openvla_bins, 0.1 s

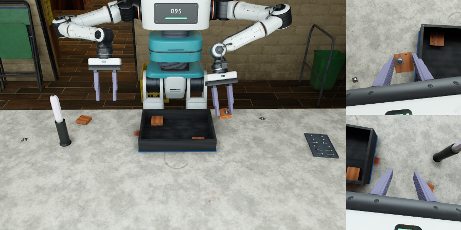R -282 -73 1247, 0 99 16, -100 0 -1, 59. L 219 -13 1247, 12 99 10, -97 14 -20, 51. Base. Camera 781, 0 -83 -56

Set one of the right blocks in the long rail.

128 128 128 128 128 128 118 110 126 132 126 136 132 81 128 128 128
